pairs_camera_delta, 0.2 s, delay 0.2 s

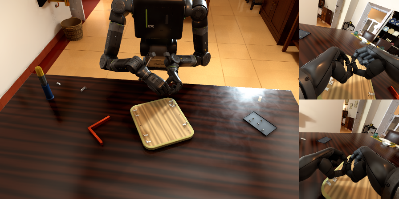R 94 -38 1197, 52 58 62, 54 33 -77, 0, tips 18 38 106, 19 51 107, 7 44 65, -10 41 58, -22 41 52. L 96 -32 1204, -54 81 -22, -76 -36 55, 0, tips 17 -37 106, 19 -52 108, 6 -45 62, -10 -43 56, -22 -42 51. Base. Camera 943, -1 -73 -68

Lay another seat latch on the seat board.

R: position x=+0 y=+0 z=+0 thumb thumb_x=+1 thumb_y=+6 thumb_z=-3 index index_x=+1 index_y=-6 index_z=-3 middle middle_x=+0 middle_y=+1 middle_z=-2 ring ring_x=-1 ring_y=+1 ring_z=-1 little little_x=+0 little_y=+1 little_z=-1 | L: position x=+0 y=+0 z=+0 rotation rx=+0.0 ry=-0.1 rz=-0.1 grip=+15 thumb thumb_x=+0 thumb_y=+12 thumb_z=+0 index index_x=-1 index_y=-15 index_z=+0 middle middle_x=+0 middle_y=+2 middle_z=+7 ring ring_x=+0 ring_y=+1 ring_z=+4 little little_x=+1 little_y=+2 little_z=+5 | base forward=+0 left=+0 turn_left=+0.0
